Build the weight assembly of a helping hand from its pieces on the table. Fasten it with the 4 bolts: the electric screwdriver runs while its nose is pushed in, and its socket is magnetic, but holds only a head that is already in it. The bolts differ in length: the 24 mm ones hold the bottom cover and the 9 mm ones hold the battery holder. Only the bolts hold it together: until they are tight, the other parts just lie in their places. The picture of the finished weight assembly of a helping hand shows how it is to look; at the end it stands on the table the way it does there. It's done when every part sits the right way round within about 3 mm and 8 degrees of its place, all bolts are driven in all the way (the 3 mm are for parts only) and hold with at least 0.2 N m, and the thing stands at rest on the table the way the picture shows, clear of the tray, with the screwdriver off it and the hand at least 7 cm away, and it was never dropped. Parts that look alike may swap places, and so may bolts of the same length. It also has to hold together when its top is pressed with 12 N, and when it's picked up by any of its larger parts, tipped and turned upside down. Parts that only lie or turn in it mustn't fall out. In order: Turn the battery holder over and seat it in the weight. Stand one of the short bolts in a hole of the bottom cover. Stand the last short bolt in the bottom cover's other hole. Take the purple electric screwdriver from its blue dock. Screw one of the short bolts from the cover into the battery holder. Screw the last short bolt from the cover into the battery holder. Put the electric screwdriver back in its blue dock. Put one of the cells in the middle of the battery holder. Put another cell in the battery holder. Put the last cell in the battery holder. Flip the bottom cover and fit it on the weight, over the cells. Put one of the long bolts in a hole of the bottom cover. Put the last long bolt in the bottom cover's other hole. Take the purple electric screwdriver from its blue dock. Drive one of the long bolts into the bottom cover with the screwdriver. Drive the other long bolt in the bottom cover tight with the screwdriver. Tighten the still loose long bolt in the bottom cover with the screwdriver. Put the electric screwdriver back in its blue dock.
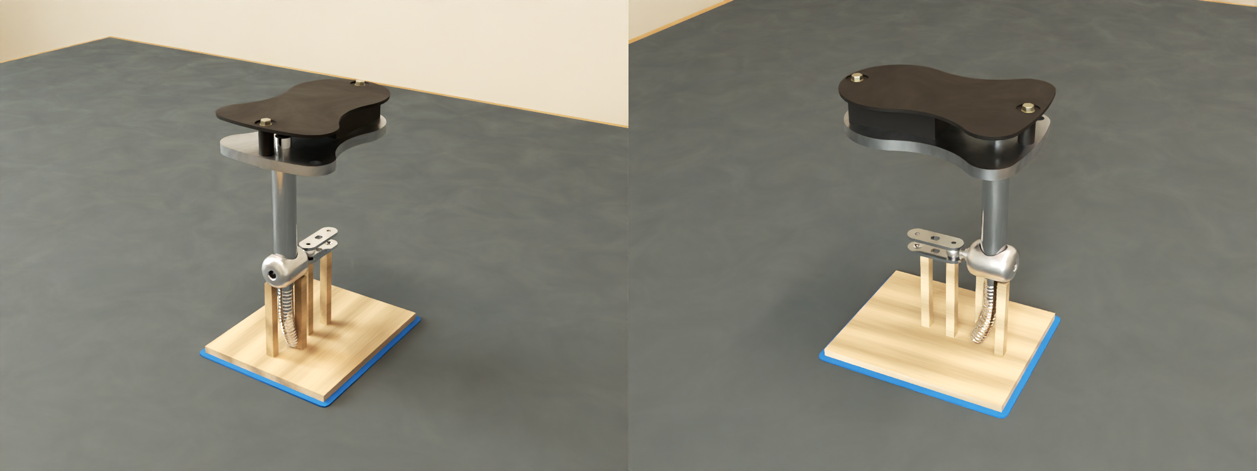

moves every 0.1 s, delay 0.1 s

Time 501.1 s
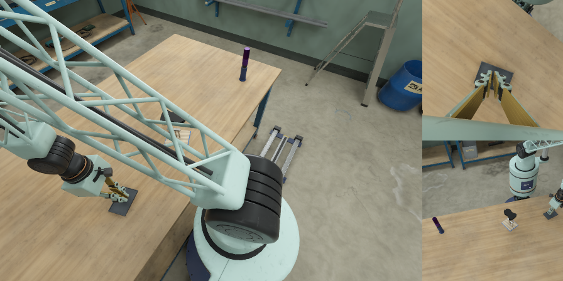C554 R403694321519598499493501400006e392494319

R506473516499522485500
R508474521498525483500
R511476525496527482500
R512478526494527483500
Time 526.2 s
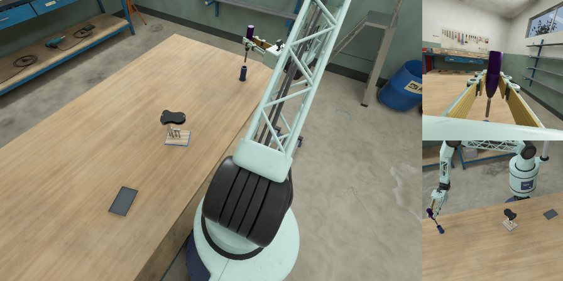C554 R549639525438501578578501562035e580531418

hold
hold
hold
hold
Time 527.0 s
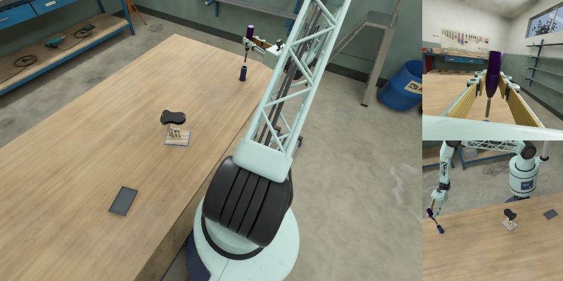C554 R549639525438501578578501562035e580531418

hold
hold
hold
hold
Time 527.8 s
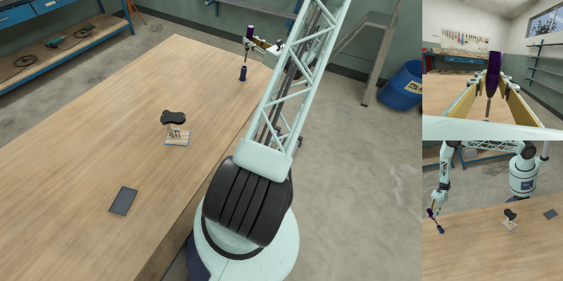C554 R549639525438501578578501562035e580531418

hold
hold
hold
hold
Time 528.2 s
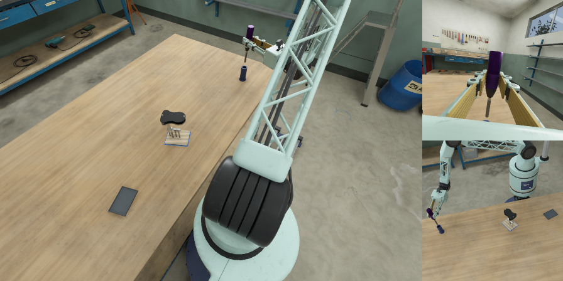C554 R549639525438501578578501562035e580531418

hold
hold
R499498499
R495492494500498500500
R489486487500495500500
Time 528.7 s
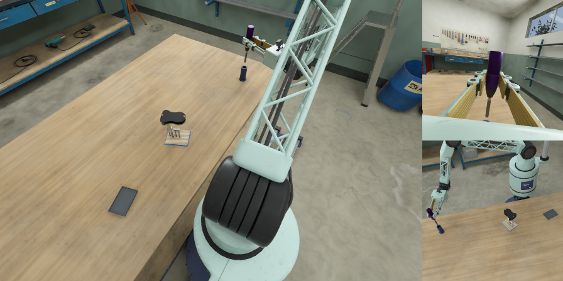C554 R549639525438501578578501562035e580531418

R482481479500491499500
R477479473500489500500
R472480467500487500500
R469483465500486500500
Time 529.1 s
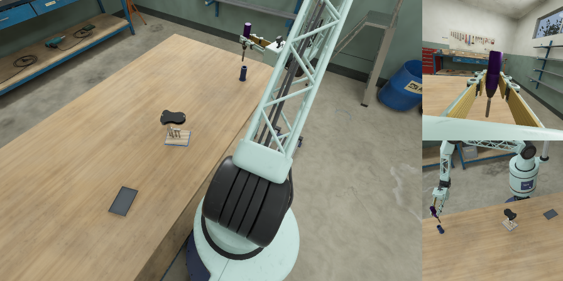C554 R542632517431501572572500569035e579524414

R467486463501486500500
R466486463501485501500
R465487462500485501500
R465488462500485501500
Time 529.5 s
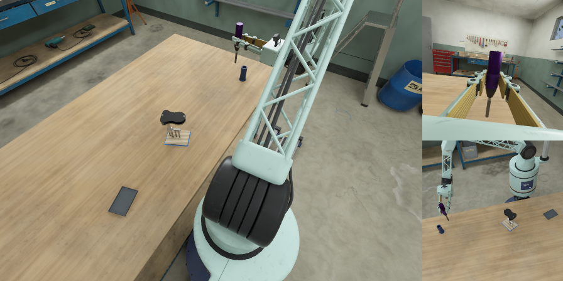C554 R529626502420501560560500580035e576516412

R465489463500485500500
R465490464500485500500
R464491463500485500500
R464491461501486501500
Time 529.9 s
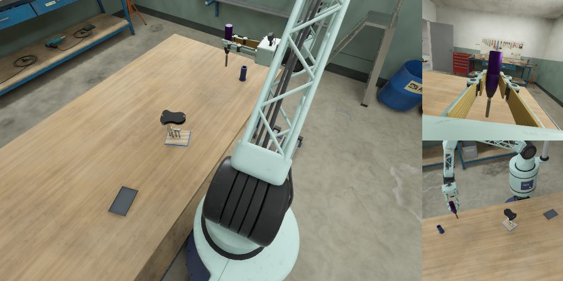C554 R517622489411502547547500589035e572511410

R465492460501486501500
R465493460500485501500
R464494461500485500500
R464494461500485500500
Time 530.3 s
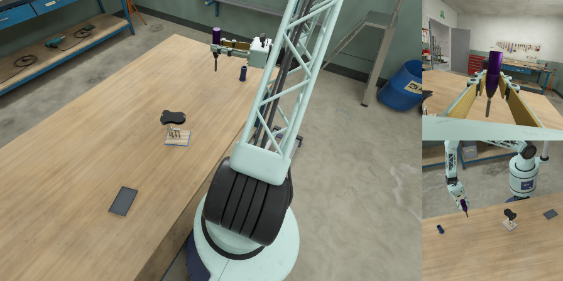C554 R500618471404501528528500596035e565507410

R464494460500485500500
R464496459500486500500
R464497460500486500500
R464497460500486501500
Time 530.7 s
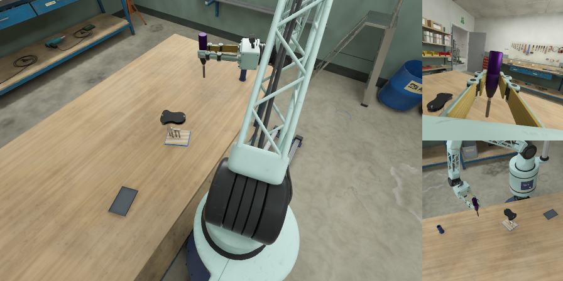C554 R486616455401502510510500599035e557503411

R465498462500485500500
R466499463500486500500
R465499462500486500500
R465499461500486500500
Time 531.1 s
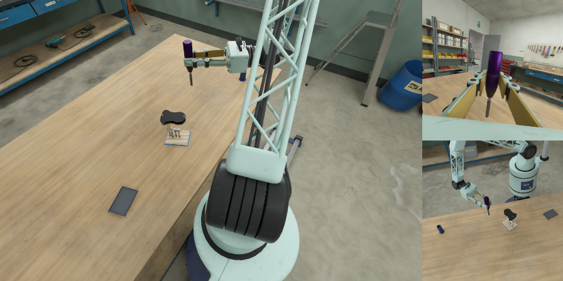C554 R471616439400502492492500600035e546502413

R465500461499486500500
R466500461499486500500
R466503462500487500500
R467506463500487500500
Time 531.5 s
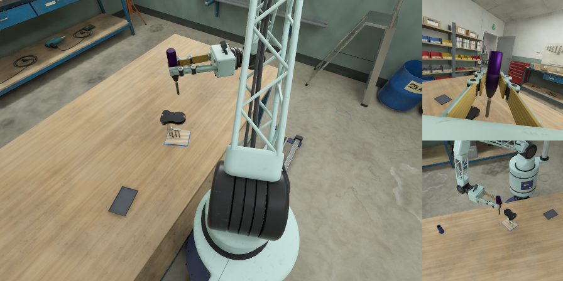C554 R457616423403502474474500597035e533501415

R470510465500487500500
R473512470500488500500
R479513476500490500500
R485512483500493500500
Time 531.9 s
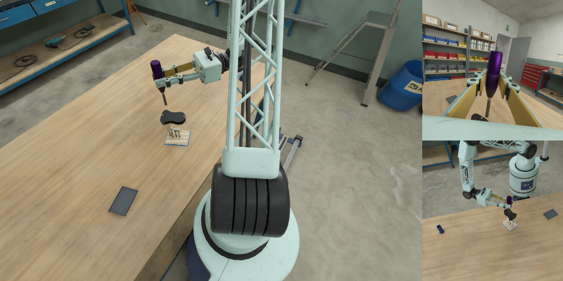C554 R446619411408502460460500592035e519503418

R493507491
hold
hold
hold
